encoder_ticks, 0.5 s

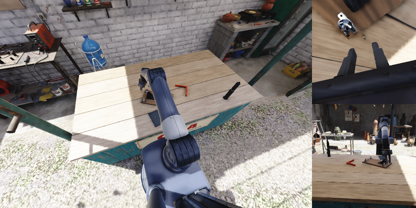R joints 0 81 36 13 52 -49, 745 35 830, 19 17 -97, -66 75 0, 36. Torso joints 590. Base. Camera 11 131 1604, 54 -18 -82, -31 -95 0
2052,2975,2456,2191,2638,1496,36,590,0,0,2048

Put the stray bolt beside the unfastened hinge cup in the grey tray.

2049,3011,2419,2199,2646,1444,36,590,0,0,2048
